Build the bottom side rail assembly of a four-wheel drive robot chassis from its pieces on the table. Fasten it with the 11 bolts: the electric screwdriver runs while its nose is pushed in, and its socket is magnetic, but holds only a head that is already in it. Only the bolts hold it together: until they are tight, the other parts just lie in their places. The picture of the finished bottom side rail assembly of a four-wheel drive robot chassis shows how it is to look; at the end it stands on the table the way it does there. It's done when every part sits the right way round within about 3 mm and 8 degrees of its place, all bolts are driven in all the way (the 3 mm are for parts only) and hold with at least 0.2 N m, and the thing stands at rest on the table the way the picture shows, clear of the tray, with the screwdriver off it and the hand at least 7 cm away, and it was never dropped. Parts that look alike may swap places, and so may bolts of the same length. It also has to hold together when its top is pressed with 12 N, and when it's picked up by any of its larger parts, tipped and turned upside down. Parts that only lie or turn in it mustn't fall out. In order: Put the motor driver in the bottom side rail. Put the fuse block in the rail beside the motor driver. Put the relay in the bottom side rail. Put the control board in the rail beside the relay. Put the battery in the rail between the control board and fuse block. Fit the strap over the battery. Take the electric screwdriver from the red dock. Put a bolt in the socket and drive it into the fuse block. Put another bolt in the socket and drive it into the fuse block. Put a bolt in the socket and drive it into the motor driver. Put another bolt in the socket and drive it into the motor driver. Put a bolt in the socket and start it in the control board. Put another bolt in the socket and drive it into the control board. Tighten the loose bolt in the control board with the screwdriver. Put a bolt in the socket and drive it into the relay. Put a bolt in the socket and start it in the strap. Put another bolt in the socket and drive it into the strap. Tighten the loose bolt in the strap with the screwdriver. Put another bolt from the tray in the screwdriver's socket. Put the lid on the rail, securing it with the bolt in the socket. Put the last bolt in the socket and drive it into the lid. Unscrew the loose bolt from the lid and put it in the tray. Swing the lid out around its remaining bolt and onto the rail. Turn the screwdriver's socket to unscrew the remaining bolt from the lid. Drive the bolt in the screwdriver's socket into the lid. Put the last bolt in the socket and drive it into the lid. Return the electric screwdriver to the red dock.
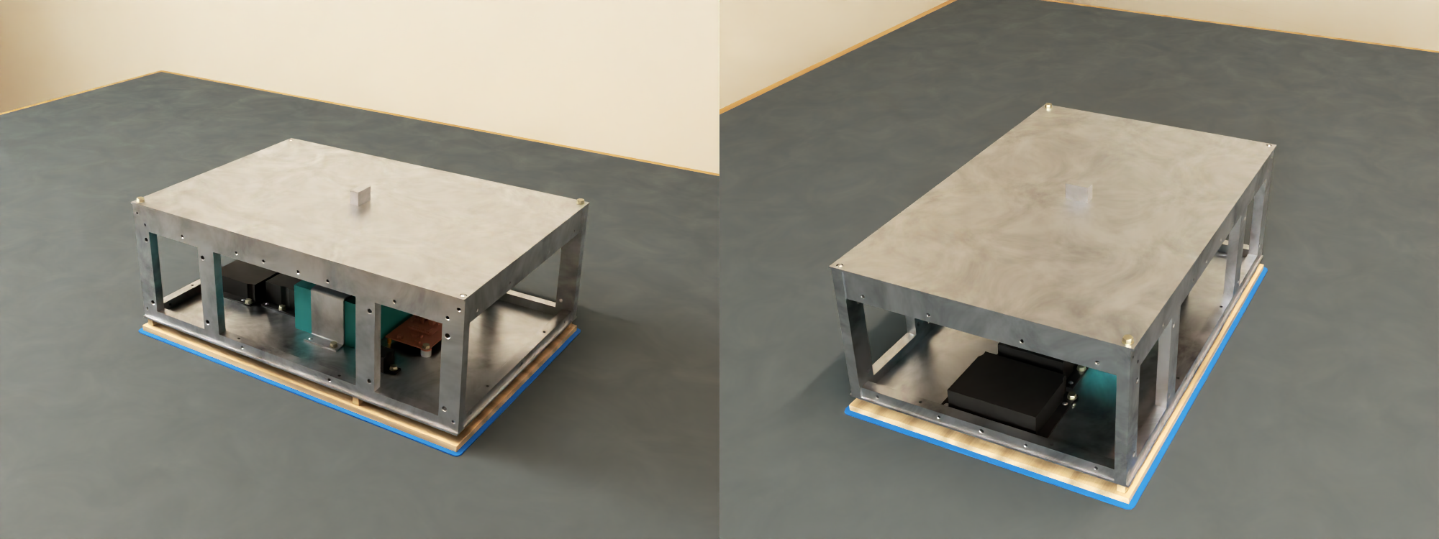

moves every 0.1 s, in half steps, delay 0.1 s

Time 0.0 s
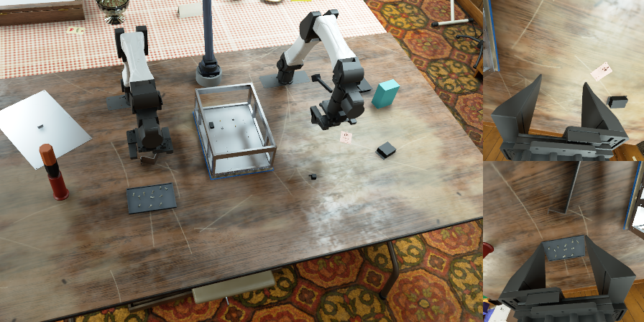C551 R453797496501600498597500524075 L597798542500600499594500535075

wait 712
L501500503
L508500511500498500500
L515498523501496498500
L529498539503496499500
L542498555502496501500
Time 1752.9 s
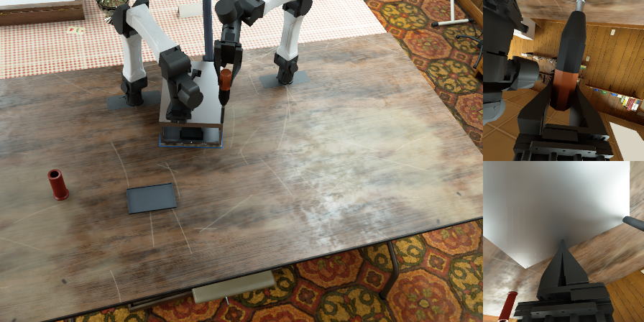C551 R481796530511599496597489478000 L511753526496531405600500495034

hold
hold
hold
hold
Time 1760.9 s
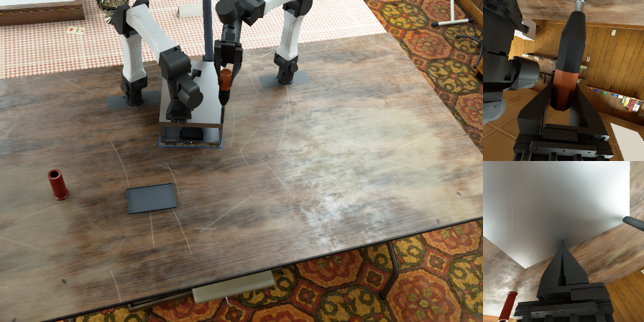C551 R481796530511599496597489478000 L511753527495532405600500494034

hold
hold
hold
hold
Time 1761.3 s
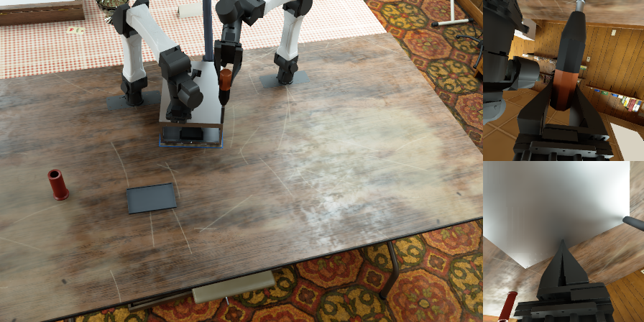C551 R481796530511599496597489478000 L511753527495532405600500494034

hold
hold
hold
hold
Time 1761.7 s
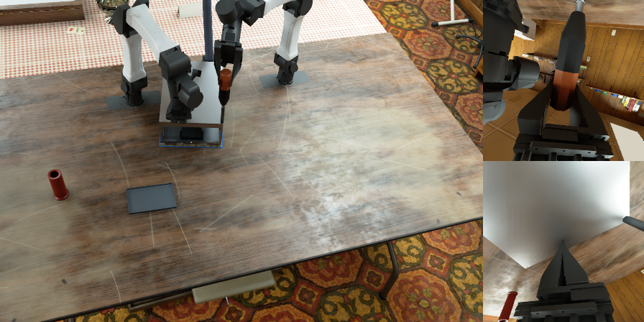C551 R481796530511599496597489478000 L511753527495532405600500494034

hold
hold
hold
hold
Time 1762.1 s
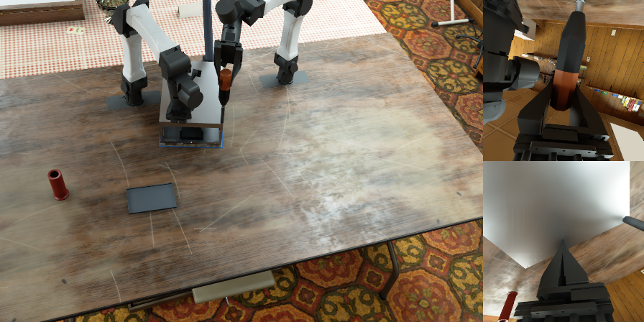C551 R481796530511599496597489478000 L511753527495532405600500494034

hold
hold
hold
hold
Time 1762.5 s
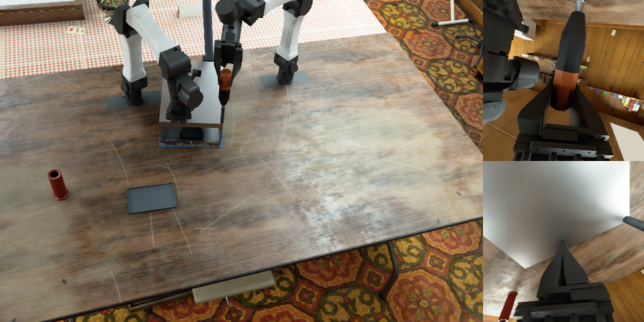C551 R481796530511599496597489478000 L511753527495532405600500494034

hold
hold
hold
hold
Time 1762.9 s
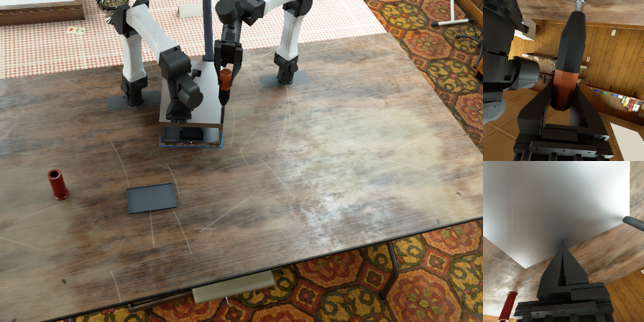C551 R481796530511599496597489478000 L511753527495532405600500494034

hold
hold
hold
hold
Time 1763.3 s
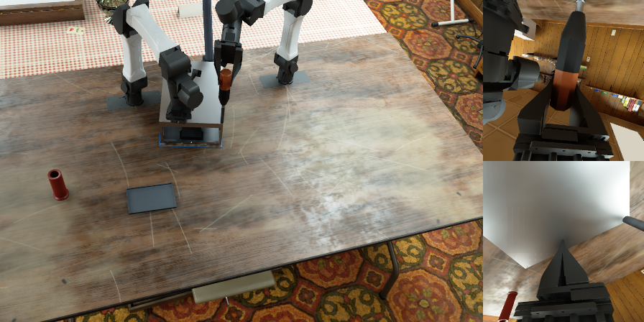C551 R481796530511599496597489478000 L511753527495532405600500494034

hold
hold
hold
hold
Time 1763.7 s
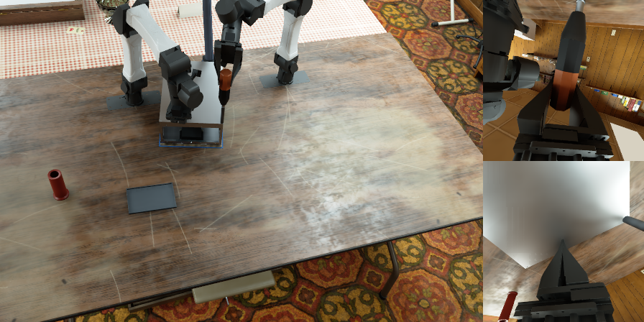C551 R481796530511599496597489478000 L511753527495532405600500494034

hold
hold
hold
hold
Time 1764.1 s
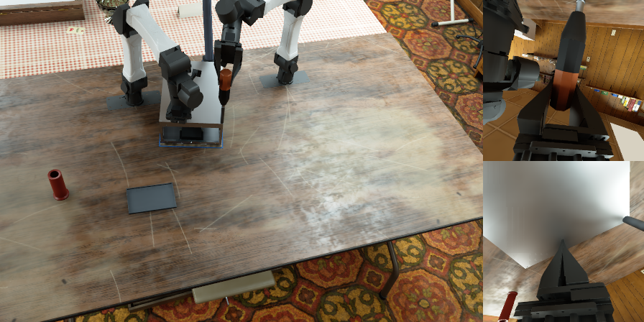C551 R481796530511599496597489478000 L511753527495532405600500494034

hold
hold
hold
hold
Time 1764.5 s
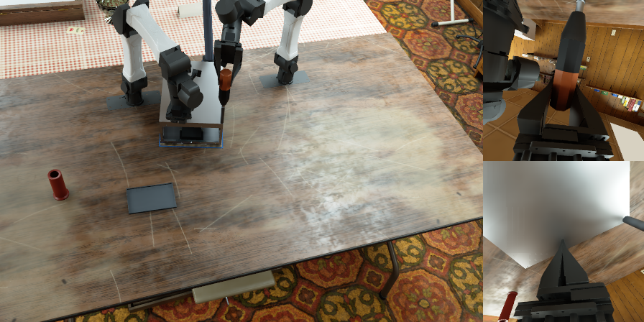C551 R481796530511599496597489478000 L511753527495532405600500494034

hold
hold
hold
hold
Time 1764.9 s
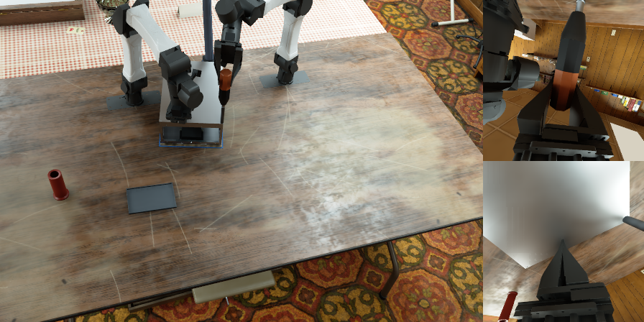C551 R481796530511599496597489478000 L511753527495532405600500494034

hold
hold
hold
hold
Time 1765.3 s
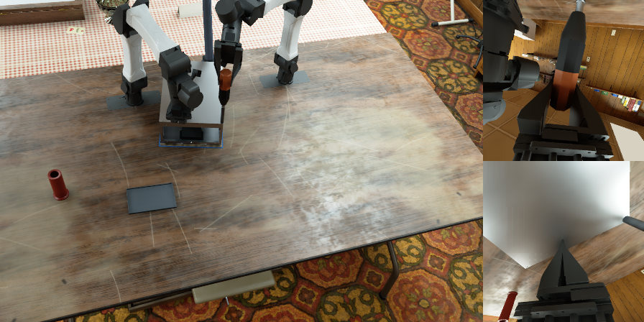C551 R481796530511599496597489478000 L511753527495532405600500495034

hold
hold
hold
hold
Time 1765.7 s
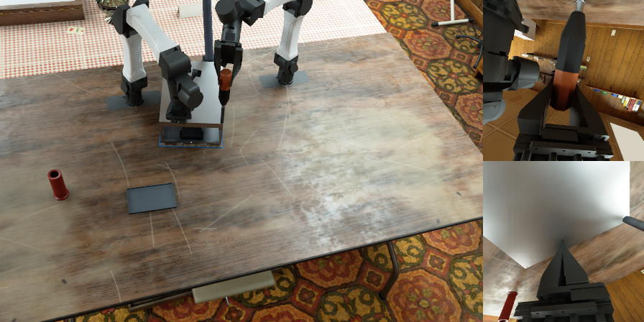C551 R481796530511599496597489478000 L511753527495532405600500495034

hold
hold
hold
hold
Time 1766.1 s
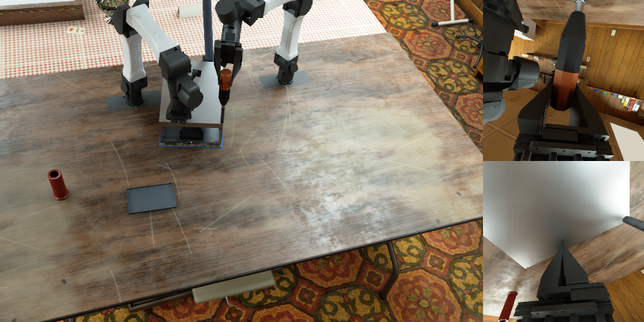C551 R481796530511599496597489478000 L511753527495532405600500495034

hold
hold
hold
hold
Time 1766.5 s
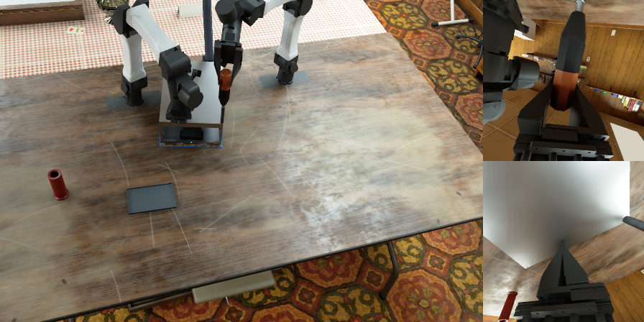C551 R481796530511599496597489478000 L511753527495532405600500495034

hold
hold
hold
hold
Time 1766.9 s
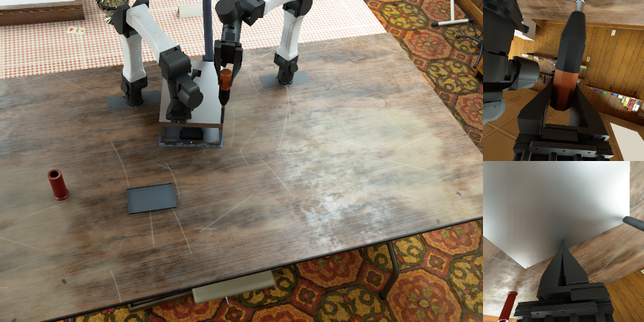C551 R481796530511599496597489478000 L511753527495532405600500495034

hold
hold
hold
hold
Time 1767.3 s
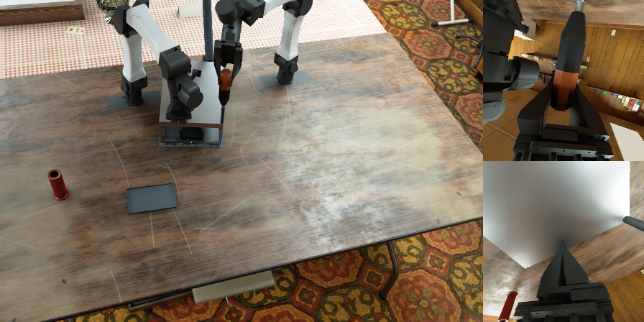C551 R481796530511599496597489478000 L511753527495532405600500495034

hold
hold
hold
hold
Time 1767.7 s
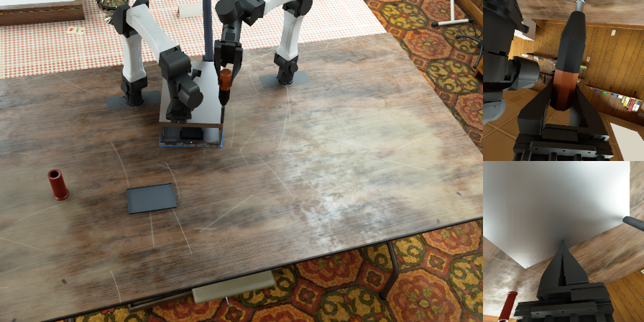C551 R481796530511599496597489478000 L511753527495532405600500495034

hold
hold
hold
hold
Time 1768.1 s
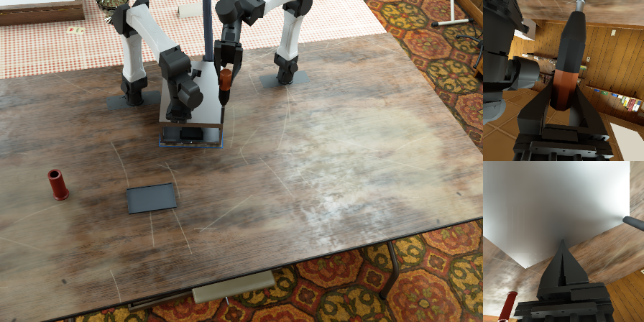C551 R481796530511599496597489478000 L511753527495532405600500495034

hold
hold
hold
hold
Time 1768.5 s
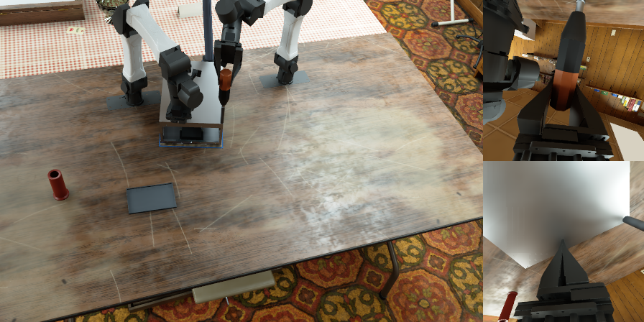C551 R481796530511599496597489478000 L511753527495532405600500495034

hold
hold
hold
hold
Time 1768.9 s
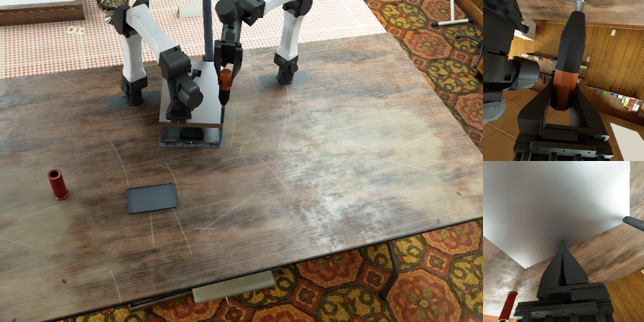C551 R481796530511599496597489478000 L511753527495532405600500495034

hold
hold
hold
hold
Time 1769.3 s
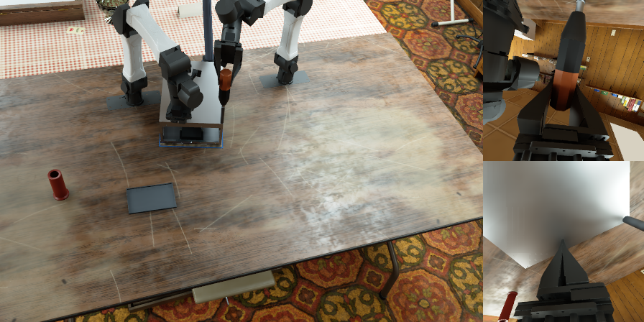C551 R481796530511599496597489478000 L511753527495532405600500495034

hold
hold
hold
hold
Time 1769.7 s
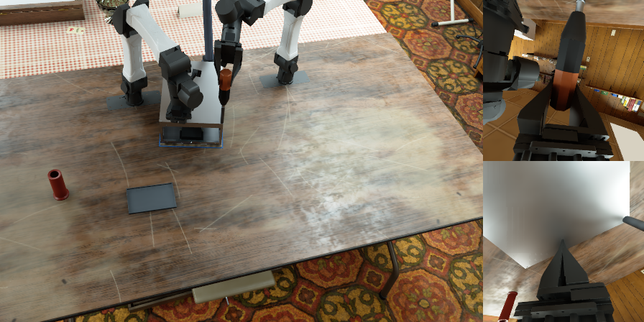C551 R481796530511599496597489478000 L511753527495532405600500495034

L479428483474500529500
L479436485478504527500
L478444487481510524500
L477450488483516521500
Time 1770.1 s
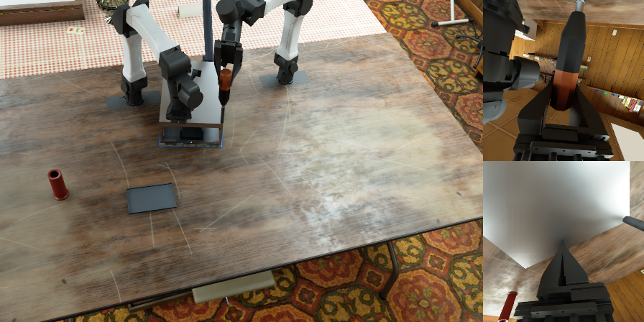C551 R481796530511599496597489478000 L511753527493532405600500493034

L478458491486524520500
L481464493489528517500
L480464495489530517500
L480464495489530517500
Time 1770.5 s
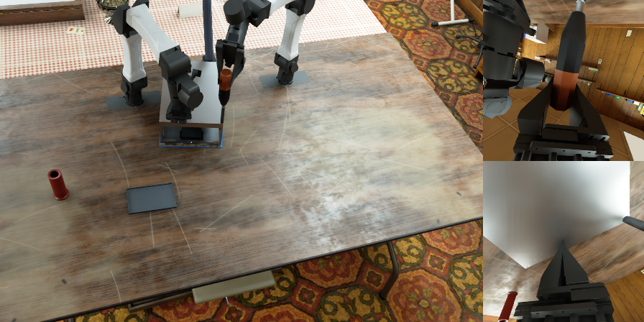C551 R481796530511599496597489478000 L511753526480532407598500479034

L479464496489532517500
L481464497489532517500
L481462497492530516500
L481462497492530516500
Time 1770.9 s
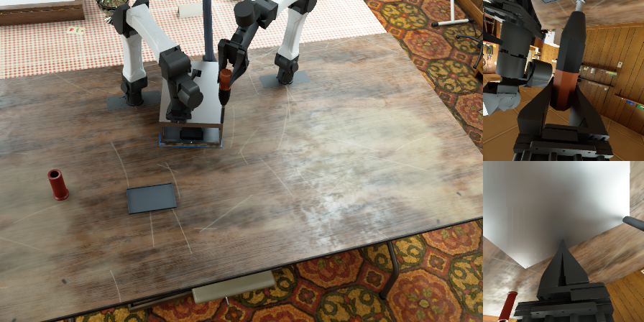C551 R481796530511599496597489478000 L511753526462532413592500460034

L483462498492530516500
L484464501492530516500
L484464501492530516500
L484464501494530517500
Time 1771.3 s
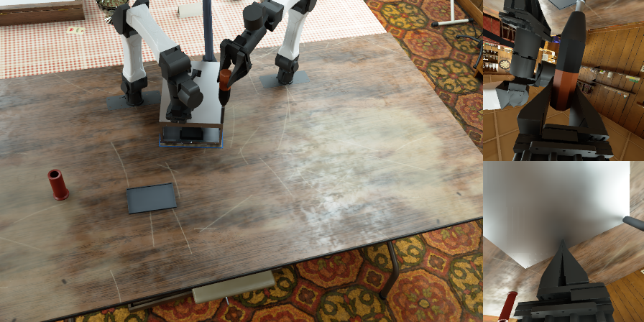C551 R481796530511599496597489478000 L510753526446532422582500443034

L485464504495530515500
L484464505495530515500
L484464505497530514500
L484464505497530514500
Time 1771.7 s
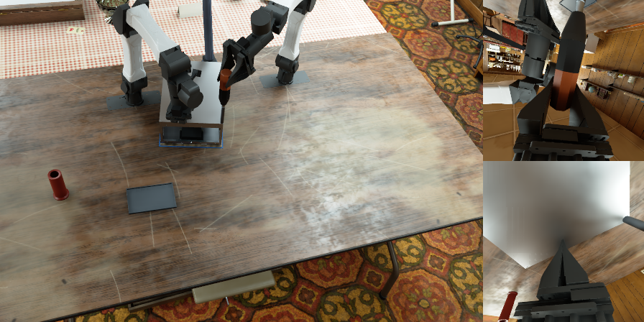C551 R481796530511599496597489478000 L510753526434532432572500430034

L486464506497530514500
L487466507499530515500
L487466507500528513500
L489466508502526514500
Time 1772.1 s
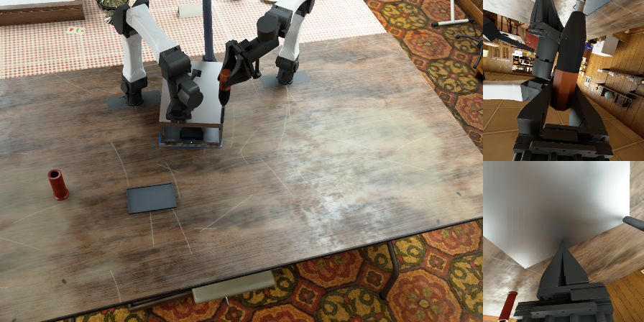C551 R481796530511599496597489478000 L510753526421532448555501416034

L489466508502520514500
L489466508502514514500
hold
hold
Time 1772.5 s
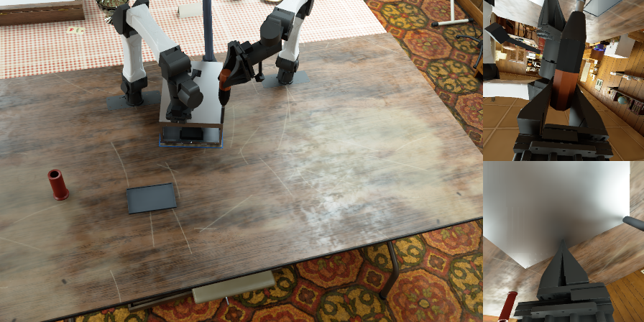C551 R481796530511599496597489478000 L510753526415532458545501411034

hold
hold
hold
hold
